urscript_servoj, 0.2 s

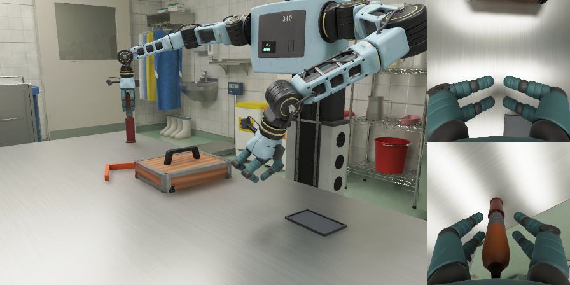R joints 64 91 -84 60 -81 73 -93, 319 -699 161, -2 -2 -100, -50 -87 3, 49, tips 19 -33 131, 19 33 131, -19 32 131, -19 -33 131. L joints 74 58 -104 92 105 -51 23, 462 220 81, 0 -41 -91, -100 1 0, 12, tips 19 14 109, 19 -14 109, -19 -14 109, -19 14 109. Torso joints 744. Base. Camera 1093 836 366, -62 -75 -22, -77 64 -1
servoj([1.1157, 1.5950, -1.4644, 1.0473, -1.4110, 1.2752, -1.6183]) # right
rq_move(143) # right
set_thumb([0.019, -0.033, 0.131]) # right
set_index([0.019, 0.033, 0.131]) # right
set_middle([-0.019, 0.032, 0.131]) # right
set_ring([-0.019, -0.033, 0.131]) # right
servoj([1.2998, 1.0171, -1.8116, 1.6120, 1.8360, -0.8878, 0.4035]) # left
rq_move(227) # left
set_thumb([0.019, 0.014, 0.109]) # left
set_index([0.019, -0.014, 0.109]) # left
set_middle([-0.019, -0.014, 0.109]) # left
set_ring([-0.019, 0.014, 0.109]) # left
set_torso([0.744])
set_base([0.000, 0.000, 0.0000])

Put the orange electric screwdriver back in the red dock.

servoj([1.1573, 1.6289, -1.4028, 1.0873, -1.4618, 1.3663, -1.5993]) # right
rq_move(142) # right
set_index([0.019, 0.034, 0.131]) # right
set_middle([-0.019, 0.033, 0.131]) # right
servoj([1.2991, 1.0164, -1.8116, 1.6108, 1.8366, -0.8877, 0.4027]) # left
rq_move(228) # left
set_index([0.019, -0.015, 0.109]) # left
set_base([0.000, 0.000, -0.0002])
